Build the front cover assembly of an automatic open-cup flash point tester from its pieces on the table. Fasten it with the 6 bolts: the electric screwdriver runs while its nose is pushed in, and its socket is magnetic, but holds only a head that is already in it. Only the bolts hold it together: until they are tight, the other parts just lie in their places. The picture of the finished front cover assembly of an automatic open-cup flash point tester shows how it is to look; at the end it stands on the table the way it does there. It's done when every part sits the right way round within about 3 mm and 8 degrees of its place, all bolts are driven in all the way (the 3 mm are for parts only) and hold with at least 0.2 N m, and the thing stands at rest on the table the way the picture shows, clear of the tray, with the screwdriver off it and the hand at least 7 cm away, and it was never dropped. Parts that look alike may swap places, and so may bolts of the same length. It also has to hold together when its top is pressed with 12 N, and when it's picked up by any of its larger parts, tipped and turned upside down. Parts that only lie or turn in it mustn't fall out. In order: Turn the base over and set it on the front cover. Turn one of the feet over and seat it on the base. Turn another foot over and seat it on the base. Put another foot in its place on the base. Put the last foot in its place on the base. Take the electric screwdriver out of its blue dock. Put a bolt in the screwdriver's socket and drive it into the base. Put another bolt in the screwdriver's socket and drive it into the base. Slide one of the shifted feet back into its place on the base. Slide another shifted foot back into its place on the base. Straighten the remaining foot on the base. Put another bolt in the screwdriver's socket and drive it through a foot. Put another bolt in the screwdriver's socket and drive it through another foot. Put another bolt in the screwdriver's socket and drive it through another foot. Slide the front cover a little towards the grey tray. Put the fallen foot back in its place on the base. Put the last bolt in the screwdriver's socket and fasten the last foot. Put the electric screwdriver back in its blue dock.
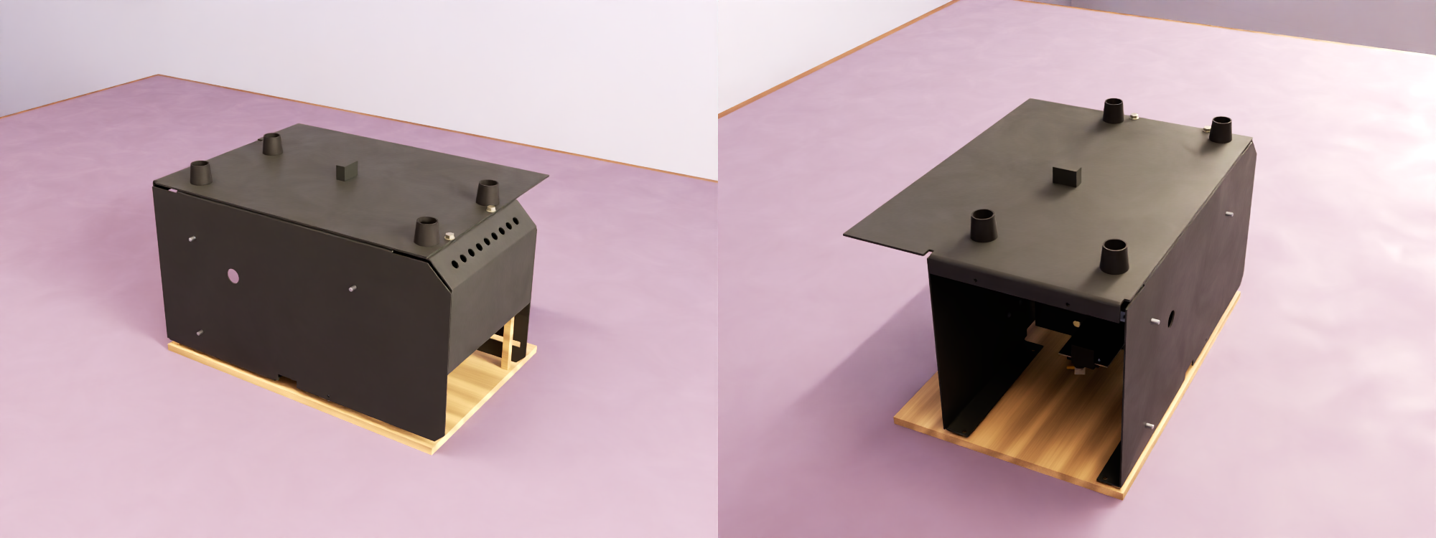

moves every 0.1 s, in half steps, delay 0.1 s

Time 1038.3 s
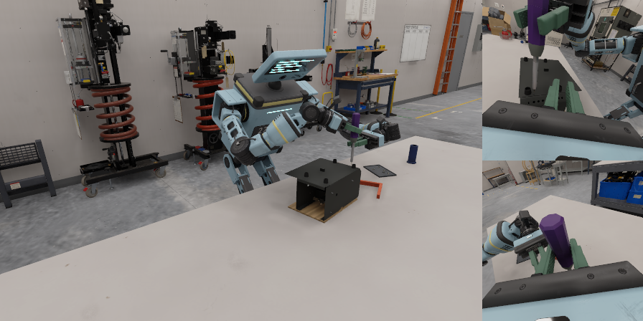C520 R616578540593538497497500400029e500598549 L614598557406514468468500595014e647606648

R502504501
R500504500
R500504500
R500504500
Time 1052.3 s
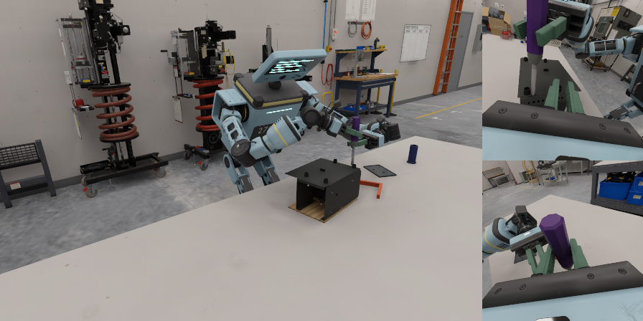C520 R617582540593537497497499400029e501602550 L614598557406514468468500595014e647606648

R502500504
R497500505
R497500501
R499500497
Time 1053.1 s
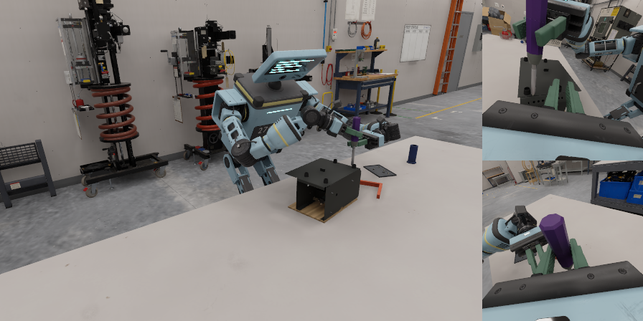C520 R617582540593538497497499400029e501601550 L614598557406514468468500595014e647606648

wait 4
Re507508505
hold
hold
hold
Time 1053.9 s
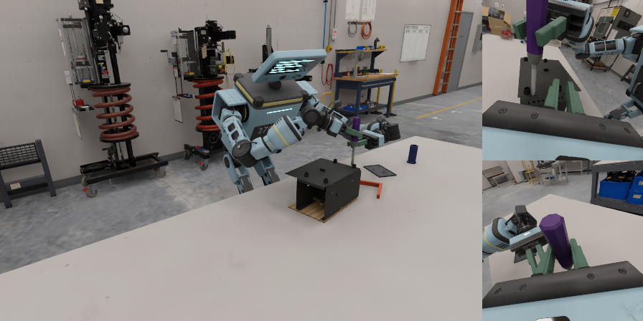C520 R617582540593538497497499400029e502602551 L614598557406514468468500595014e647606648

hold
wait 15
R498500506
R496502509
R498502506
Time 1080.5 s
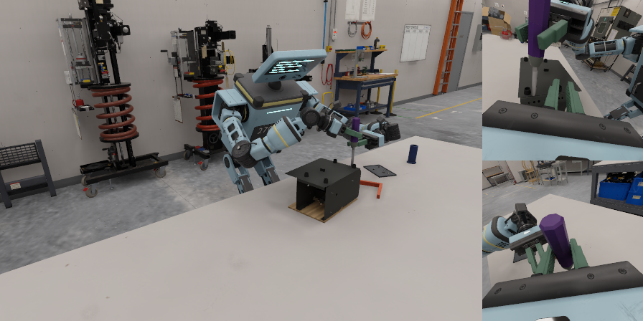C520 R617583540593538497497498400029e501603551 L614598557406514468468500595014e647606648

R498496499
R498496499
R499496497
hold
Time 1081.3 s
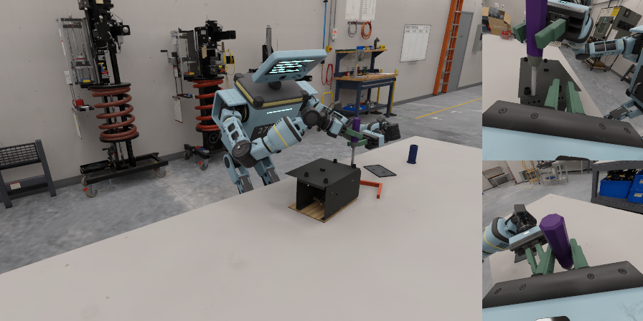C520 R617583540593538497497500400029e501603551 L614598557406514468468500595014e647606648

hold
hold
hold
hold
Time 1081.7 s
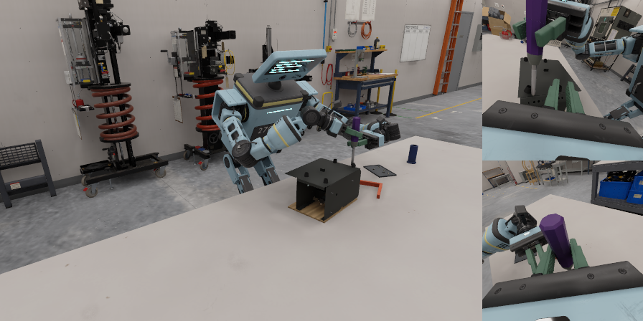C520 R617582540593537497497500400029e501603551 L614598557406514468468500595014e647606648

hold
hold
hold
hold
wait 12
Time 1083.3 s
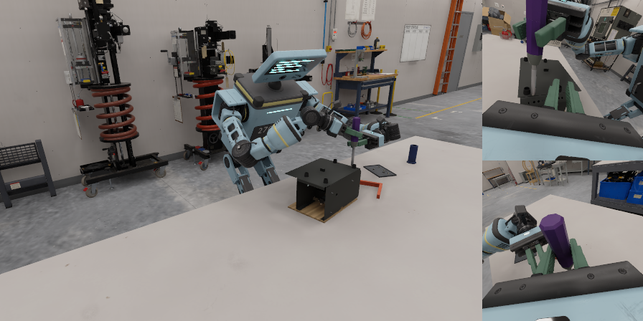C520 R617582540593537497497500400029e501603551 L614598557406514468468500595014e647606648

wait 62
R500498500
hold
hold
R499496502
hold
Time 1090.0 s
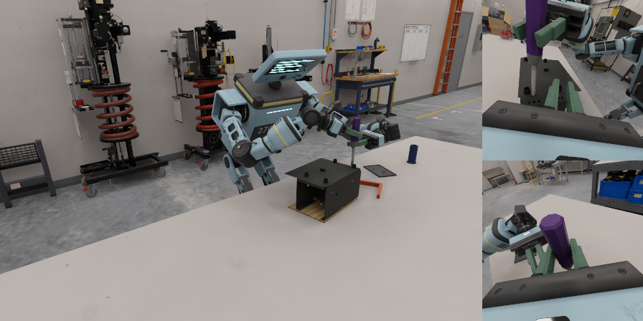C520 R617582540593538497497500400029e502603551 L614598557406514468468500595014e647606648

hold
R500498500
hold
hold
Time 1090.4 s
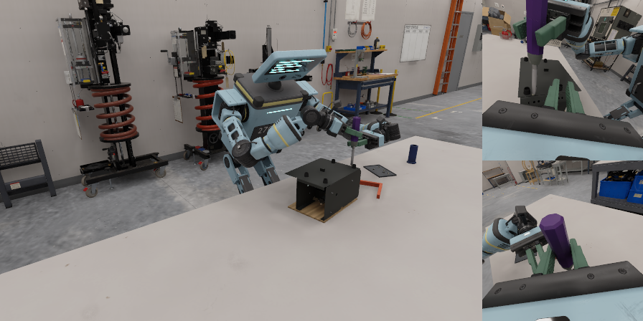C520 R617582540593538497497500400029e502602551 L614598557406514468468500595014e647606648

hold
hold
hold
hold
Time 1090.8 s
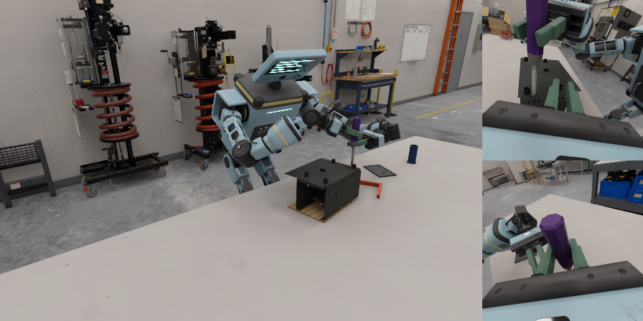C520 R617582540593538497497500400028e502602551 L614598557406514468468500595014e647606648

hold
hold
R500498500
R500496500
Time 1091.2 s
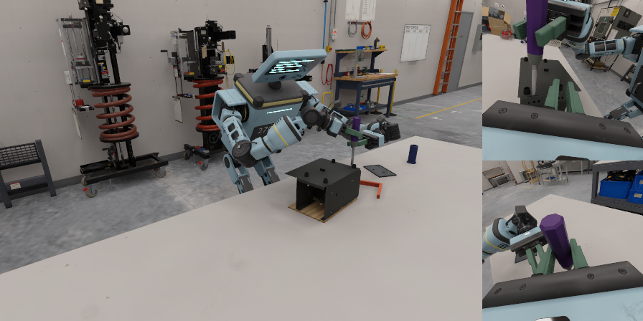C520 R617582540593538497497500400028e502602551 L614598557406514468468500595014e647606648

hold
hold
hold
hold
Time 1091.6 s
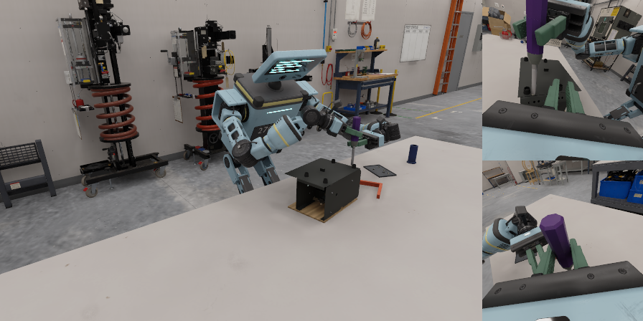C520 R617582540593538497497500400028e502602551 L614598557406514468468500595014e647606648

hold
hold
hold
hold
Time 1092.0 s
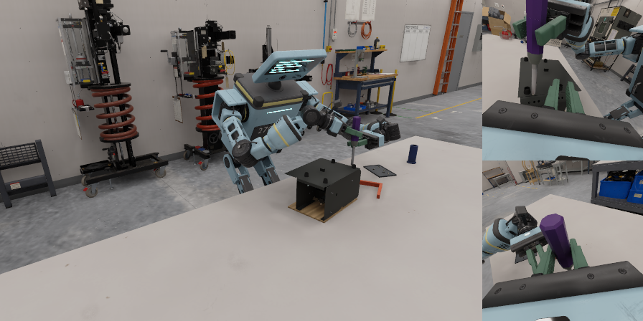C520 R617582540593538497497500400028e502602551 L614598557406514468468500595014e647606648

hold
hold
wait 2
R500498500
R500496500
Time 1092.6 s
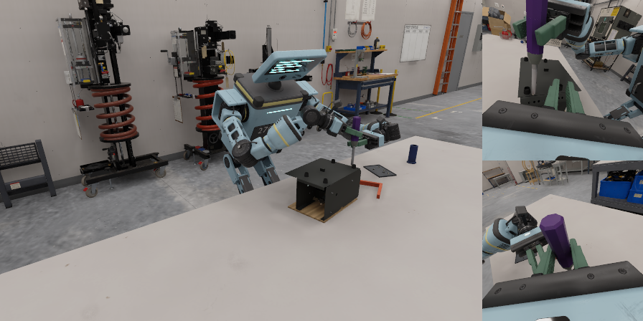C520 R617582540593538497497500400028e502602551 L614598557406514468468500595014e647606648

hold
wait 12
R500498500
R500496500
hold
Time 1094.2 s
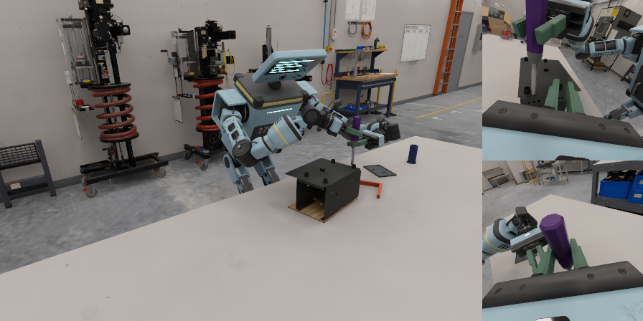C520 R617581540593538497497500400028e502602551 L614598557406514468468500595014e647606648

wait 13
R500496500
hold
hold
hold
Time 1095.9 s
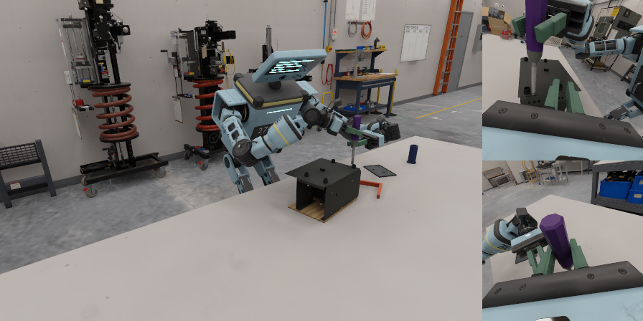C520 R617580540593538497497500400028e502602550 L614598557406514468468500595014e647606648

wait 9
R499496502
R499494502
hold
hold
hold
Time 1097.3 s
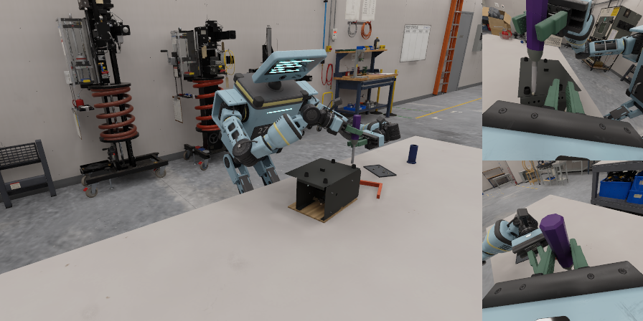C520 R617580540593538497497500400028e502601550 L614598557406514468468500595014e647606648

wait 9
R498498499
R500494500
R500492500
hold
hold
hold
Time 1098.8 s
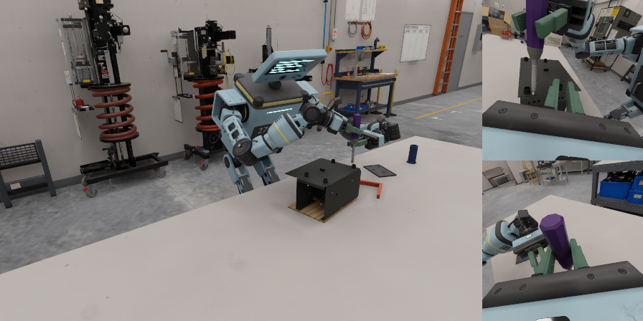C520 R617579540593538497497500400028e502601550 L614598557406514468468500595014e647606648

hold
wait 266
R500496500 L500500500500498500500
R500492500 L499504497501494498500
R497484501 L497508493501486498500
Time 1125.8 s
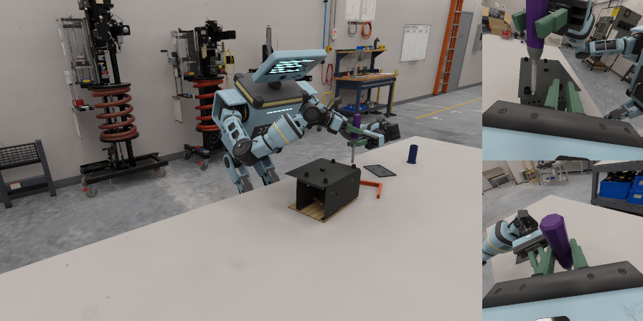C520 R617579540593538497497500400028e502601550 L614598557406514467467500594014e647607648

R494478501 L498510489502476497500
R490478500 L499512487502470494500
R481484499 L497516486502468494500
R473494496 L497518486503468495500
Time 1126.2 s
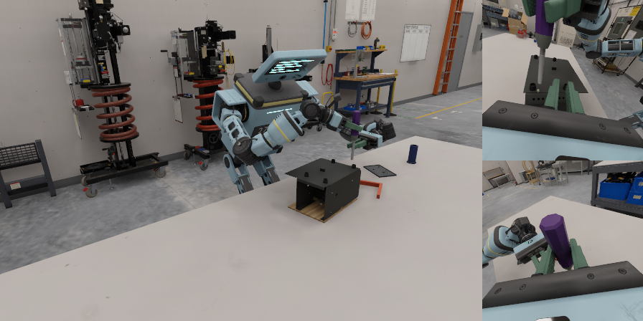C520 R616575540593538497497500400028e502599549 L614600555413517453452500588014e649610654

R470504494 L499516484503466495500
R470508494 L499516484503466495500
R471510497 L499516487505466496500
R477510498 L499516487505466496500
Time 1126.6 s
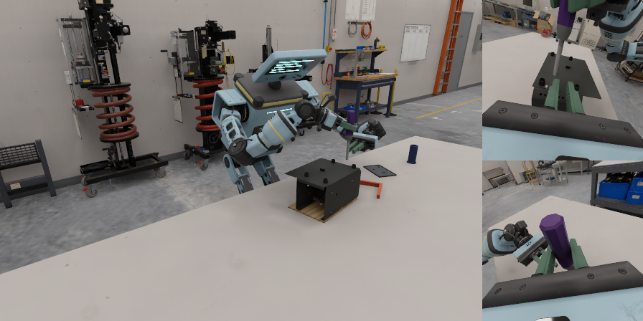C520 R610575539593538497497500400028e497600549 L613604551428522434432500573014e652613662

R484506499 L500514486502468497500
R493504500 L503514485504468498500
R497502501 L502514487505466496500
L500514486505466496500
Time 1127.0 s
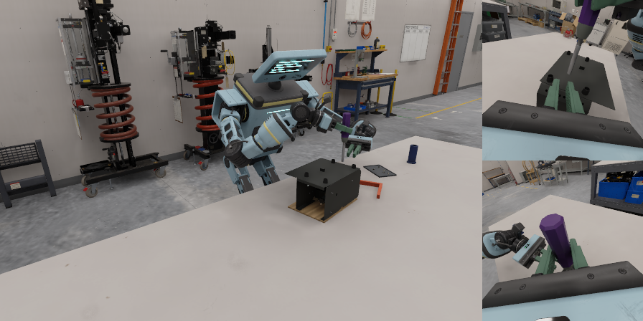C520 R606577539593538497497500400028e493601549 L613608548448526419416499554014e655612667

L501514484506468499500
L503512482506472499500
L501508481504476498500
L498506482501484498500
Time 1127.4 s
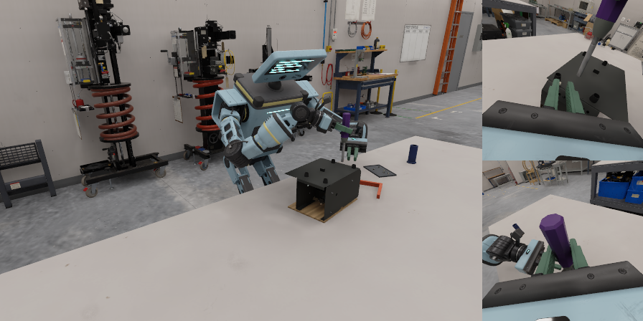C520 R606577539593538497497500400028e493602549 L613611545468530410406499533014e653614666

L497504486500492500500
L498502492
hold
hold
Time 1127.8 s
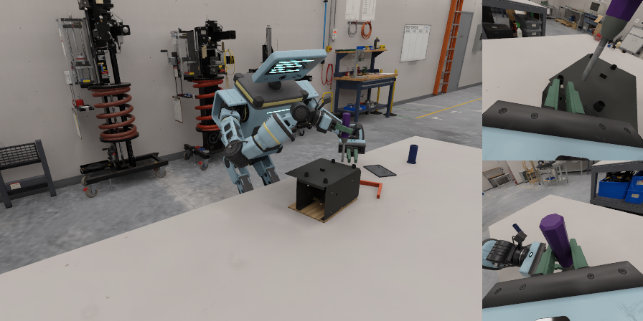C520 R606577539593538497497500400028e493602549 L613612542475531408403500526014e649617663

L500500500
hold
hold
hold
L500500500
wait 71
L498502496
L497502491
L498504489
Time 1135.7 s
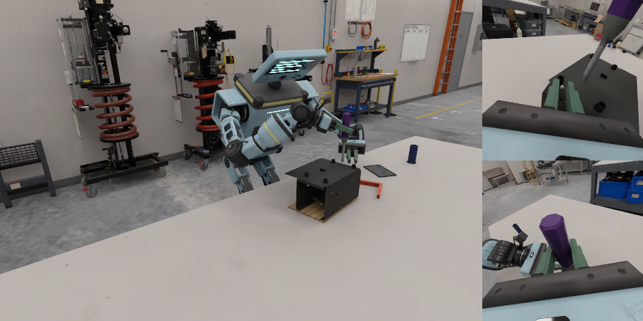C520 R606577539593538497497500400028e493602549 L613612541475531408403500526014e649617662

L498504489
L497504491500498500500
L499504494
L498504499
